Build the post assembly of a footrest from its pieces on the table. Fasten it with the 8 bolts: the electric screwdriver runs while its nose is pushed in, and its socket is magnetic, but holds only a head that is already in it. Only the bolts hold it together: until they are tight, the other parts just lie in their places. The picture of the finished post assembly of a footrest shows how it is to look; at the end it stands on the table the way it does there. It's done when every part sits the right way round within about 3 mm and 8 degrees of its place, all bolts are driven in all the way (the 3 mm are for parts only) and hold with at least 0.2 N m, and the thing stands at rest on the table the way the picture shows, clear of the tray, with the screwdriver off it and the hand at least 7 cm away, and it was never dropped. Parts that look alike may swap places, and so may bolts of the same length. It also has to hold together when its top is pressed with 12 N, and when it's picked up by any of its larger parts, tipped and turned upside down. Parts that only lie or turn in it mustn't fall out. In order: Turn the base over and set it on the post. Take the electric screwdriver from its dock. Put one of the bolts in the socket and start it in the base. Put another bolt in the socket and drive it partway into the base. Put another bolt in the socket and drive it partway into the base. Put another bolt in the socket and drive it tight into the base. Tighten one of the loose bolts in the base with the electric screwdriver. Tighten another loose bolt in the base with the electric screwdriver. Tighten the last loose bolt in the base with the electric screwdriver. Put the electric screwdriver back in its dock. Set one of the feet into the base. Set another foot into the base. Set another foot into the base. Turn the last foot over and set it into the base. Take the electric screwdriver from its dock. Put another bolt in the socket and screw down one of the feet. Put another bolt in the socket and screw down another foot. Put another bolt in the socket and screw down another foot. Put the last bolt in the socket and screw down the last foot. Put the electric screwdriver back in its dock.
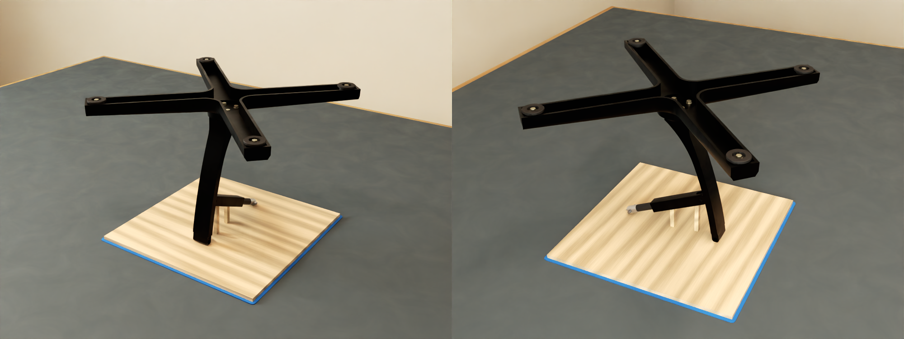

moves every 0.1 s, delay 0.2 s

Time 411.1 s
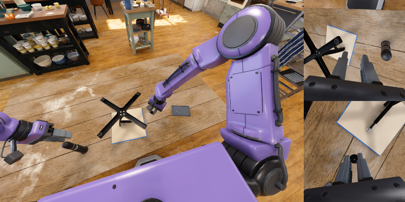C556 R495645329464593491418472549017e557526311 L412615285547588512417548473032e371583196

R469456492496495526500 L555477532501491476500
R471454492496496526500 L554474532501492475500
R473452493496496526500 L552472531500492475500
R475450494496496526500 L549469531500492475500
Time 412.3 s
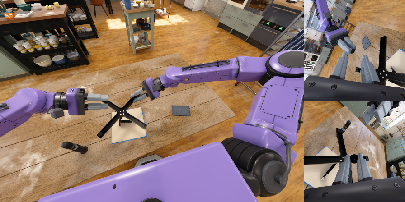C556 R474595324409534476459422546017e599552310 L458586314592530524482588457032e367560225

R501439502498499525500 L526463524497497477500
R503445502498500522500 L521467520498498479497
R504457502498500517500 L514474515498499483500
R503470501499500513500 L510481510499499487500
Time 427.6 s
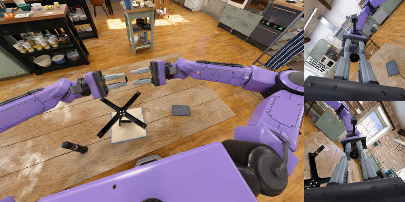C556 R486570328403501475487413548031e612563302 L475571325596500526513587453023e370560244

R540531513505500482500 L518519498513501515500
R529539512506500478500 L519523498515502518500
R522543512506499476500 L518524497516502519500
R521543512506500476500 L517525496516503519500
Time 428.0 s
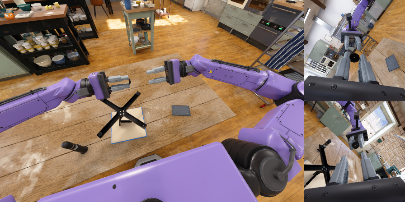C556 R499578332404517476473414544031e617564294 L480576325596511526499593464023e372558247

R524543512507500475500 L517525496516504519500
R527541512507500475500 L517525495515505519500
R530539513507500475500 L517524495515506520500
R532537514507500475500 L515524495515507520500
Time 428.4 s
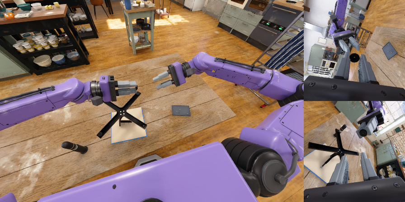C556 R507591336413544478451422538031e618562293 L486584323593526526478596482023e375552252

R534535514507500475500e500498499 L514524495515507519500
R537533515507500475500 L512523494515508519500
R540531515507500475500 L512523493515509519500
R542528516507500476500 L511522493514510519500
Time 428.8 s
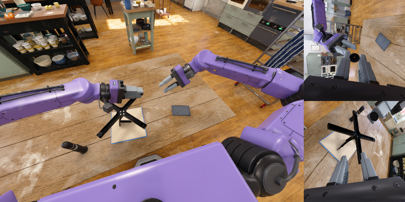C556 R515601339426564481434433533031e618561293 L490591322589539524460592498023e380545256

R544525516507500476500 L510521493514510519500
R546523517507500475500 L509520493513511519500
R547520516507500475500 L508520493513512519500
R548517517506500475500 L508520493512512518500
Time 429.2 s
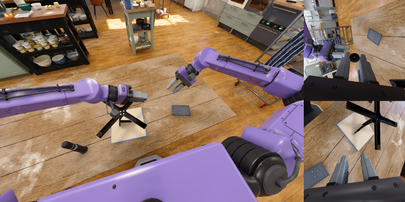C556 R530611345448584488417453529031e618560292 L494599319580555522441578520023e388536259

R550513517506500475500e500498500 L507520493512513518500
R551510518507500475500 L506519492511513518500
R552508518507500476500 L505518492511514518500
R548505517506500478500 L505516492510515518500
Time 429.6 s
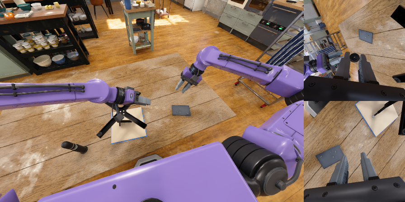C556 R544616350470595493408472526031e618559292 L496605317572566520432564536023e397528262

R542502515505500481500 L504515492509516518500
R532500512504500485500 L503515492509516517500
R522500508503500489500 L502515492508517517500
R513499505 L502514492508517517500
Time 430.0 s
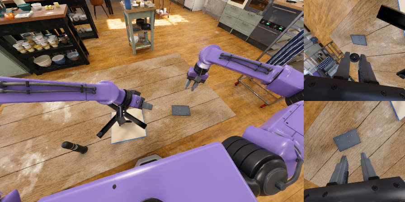C556 R560618355494600500403494525031e618558292 L497611314560578516429542556023e407521264

L502513491507517517500
L501511491507518516500
R501500500 L500510490506518516500
L500510490505519516500
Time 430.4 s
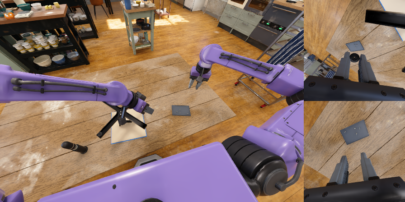C556 R563618357500600502403499525031e618558292 L498615312549586514434526570023e417517264

L500509490504519516500
L500508490503519516500
L499507491503519516500
L498506490502520515500
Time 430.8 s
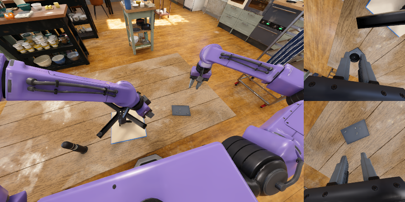C556 R563618357500600502403499525031e618558292 L498618309535593510447511584023e425515265

L498505490502521515500
L497504490501521515500
L497503490500521515500
L498505489499520514500
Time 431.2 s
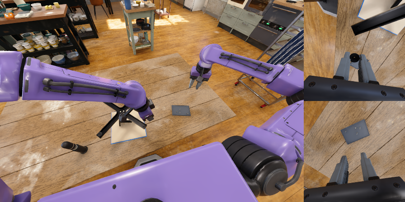C556 R563618357500600502403499525031e618558292 L497620305519598506469501595023e431515266

L498509490498520514500e516506510
L499518491498517512500
L498527493498513509500
L499529496499508505500
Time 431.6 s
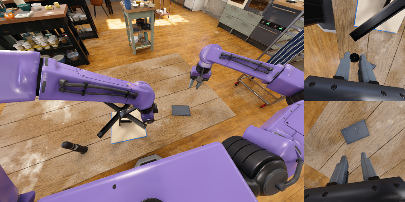C556 R563618357500600502403499525031e618558292 L496623302504600502491499600023e436516268

L499526498
L499517499
hold
hold
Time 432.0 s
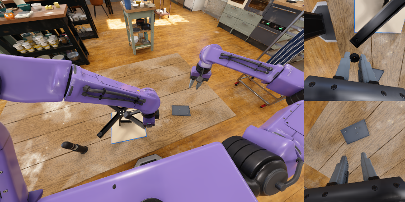C556 R563618357500600502403499525031e618558292 L496632301500600500498500600023e441520272

hold
L500500500
hold
hold
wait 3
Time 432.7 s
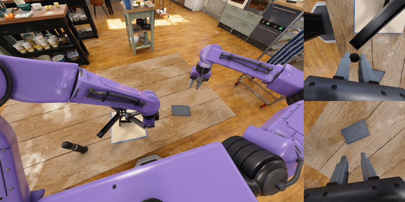C556 R563618357500600502403499525031e618558292 L496633301500600500498500600023e441520272

hold
L496500500
L490501500
L484502499
L481504499
L482504499
L485504500
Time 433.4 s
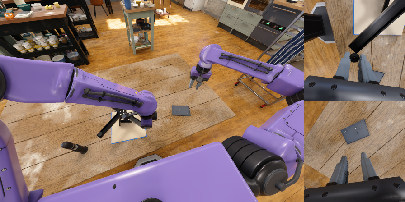C556 R563618357500600502403499525031e618558292 L492633301500600501498499600023e439519272

L490503500
L495503500
hold
hold
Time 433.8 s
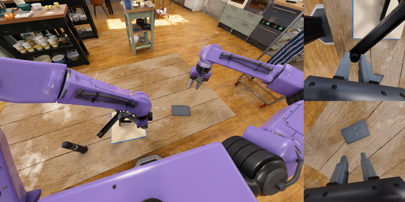C556 R563618357500600502403499525031e618558292 L488634301500600501498499600023e437519272

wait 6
L499502500
L499503500
L499504500
L499505500
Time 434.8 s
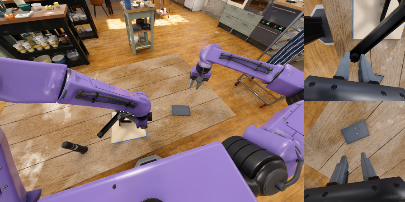C556 R563618357500600502403499525031e618558292 L488635301500600500498500600023e437519272

L500505500
L500505500
L500505500
hold
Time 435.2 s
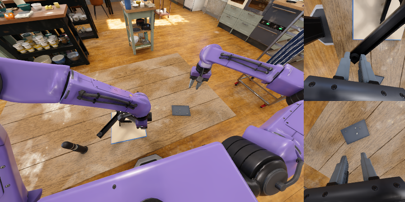C556 R563618357500600502403499525031e618558292 L488636301500600500498500600023e438520273

L500500500
hold
hold
hold
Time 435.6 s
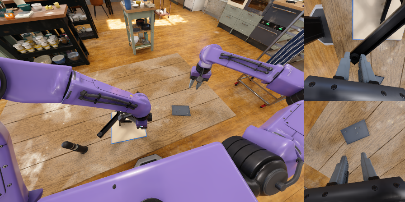C556 R563618357500600502403499525031e618558292 L488637301500600501498499600023e438520273

hold
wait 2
L500500500500500500514
L499500500500500500509
hold
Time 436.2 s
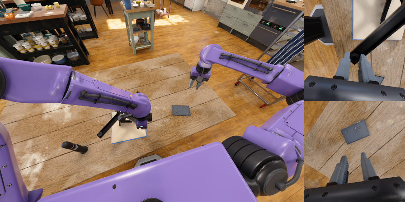C556 R563618357500600502403499525031e618558292 L488637301500600500498500600037e438520273

hold
L500500500
hold
hold
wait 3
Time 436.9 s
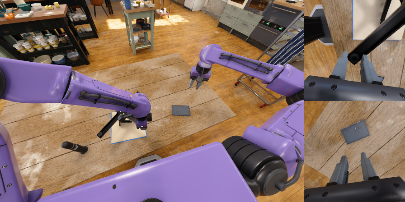C556 R563618357500600502403499525031e618558292 L488637301500600500498500600032e438520273

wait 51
L500496500
L500486500
L500473500
L500462500
L500460499
L500471499
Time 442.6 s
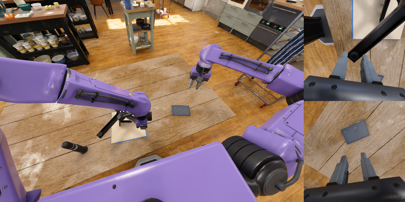C556 R563618357500600502403499525031e618558292 L488630301500600501498499600032e435517269

hold
hold
hold
hold
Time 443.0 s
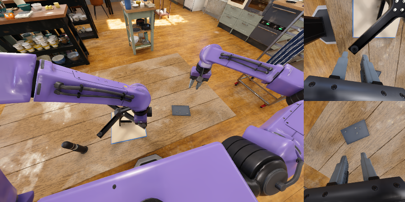C556 R563618357500600502403499525031e618558292 L488623301500600501498499600032e432515266

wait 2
L498499500
L496496502500499500500e492501500
L492493503500497499500
L488489504500495499500e477503499
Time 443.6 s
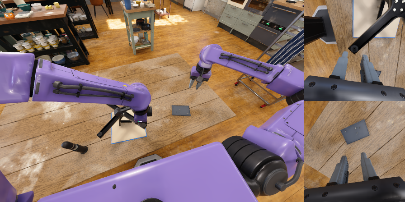C556 R563618357500600502403499525031e618558292 L487622301500600501497499600032e432515266

L482485505499493498500e470504497
L477482507499491498500e462506495
L471480508500490497500e455508492
L465478509500488497500e449512489
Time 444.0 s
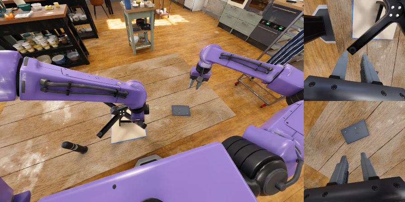C556 R563618357500600502403499525031e618558292 L484619303501600500492500600032e423516265

L458478508500486497500e444516485
L451479508500484498500e441521481
L445481507500482498500e439526477
L439483505500480498500e438532472
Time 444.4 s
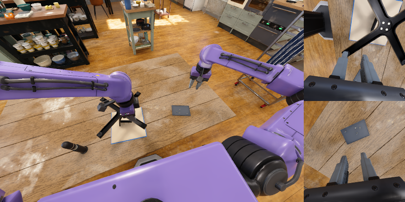C556 R563618357500600502403499525031e618558292 L472612305505600501479501598032e405520261

L434487502500478498500e439537467
L430491499500477499500e442542461
L426497495499476499500e447546456
L424502491499475500500e453550452
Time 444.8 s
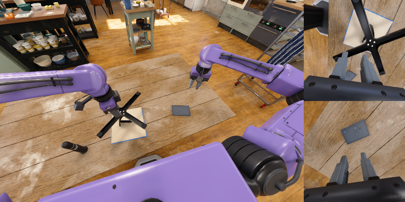C556 R563618357500600502403499525031e618558292 L451606307508600503455501589032e385532251

L424506486499474500500e459552448
L425511481499473501500e467553446
L427514476498473502500e475553444
L431518472498473502500
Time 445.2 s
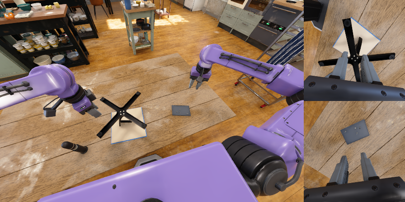C556 R563618357500600502403499525031e618558292 L427607304508600505432502573032e371548235

L436519469498474503500
L442520467497475503500
L448521466497476503500
L454521466496478503500e505538456
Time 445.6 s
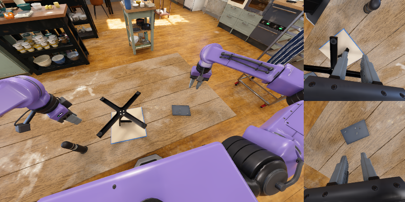C556 R563617357500600502403499525031e618558292 L408611296506600505415502553032e366564216

L461520467496480503500
L468517469496483503500e509524466
L474515473497486503500
L480511478497488503500
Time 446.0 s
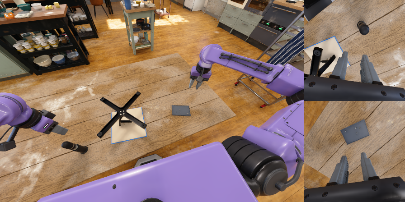C556 R563619357500600502403499525031e618558292 L393619286503600503405502531032e368577203

L486508484498492502500
L492505490499495501500
hold
L498501498
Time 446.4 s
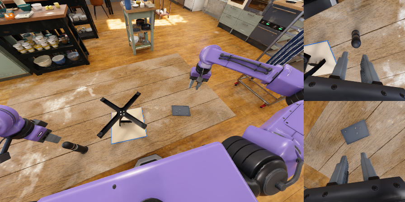C556 R563619357500600502403499525031e618558292 L386623278500600501402500519032e371581197

hold
hold
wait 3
L500504500499500500540
L500521500
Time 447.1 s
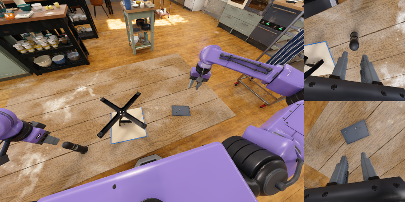C556 R563619357500600502403499525031e618558292 L386623278500600500402500518032e371582196

L500535500
L500533500
hold
hold
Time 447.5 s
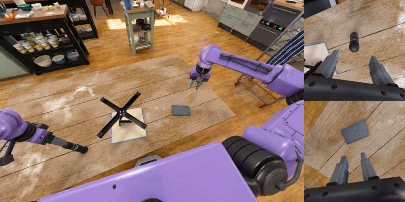C556 R563619357500600502403499525031e618558292 L386631278500600499402500518072e371582196

hold
hold
hold
hold
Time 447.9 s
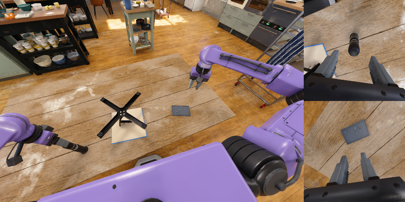C556 R563619357500600502403499525031e618558292 L386633278500600500402500518072e371583196

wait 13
L500503499
L501510500
L501520500
L500531500
L500539500
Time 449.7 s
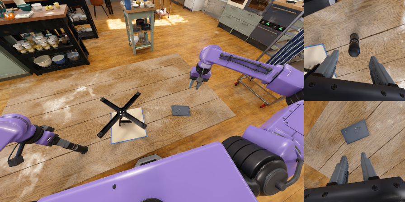C556 R563619357500600502403499525031e618558292 L386636278500600499402500518072e371583196

L500542500
L500542500
L500538500
L500533499
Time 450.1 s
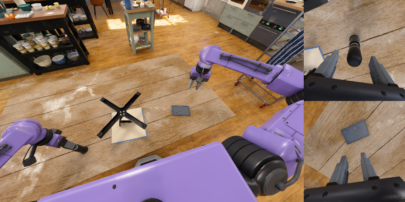C556 R563619357500600502403499525031e618558292 L386650278500600499402500518072e371583197

L500524499
L501517499
hold
hold
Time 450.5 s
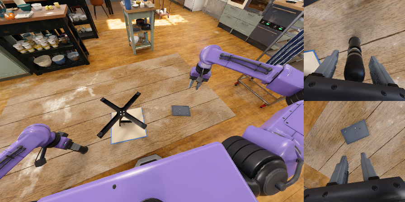C556 R563619357500600502403499525031e618558292 L386658278500600499402500518072e370582198

hold
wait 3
L500500500
L500500500500500500460
L500500500500500500460
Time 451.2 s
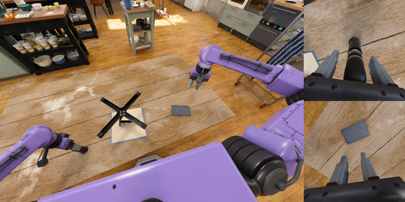C556 R563619357500600502403499525031e618558292 L386659278500600500402500518072e370582198

L500500500500500500460
L500500500500500500464
hold
hold
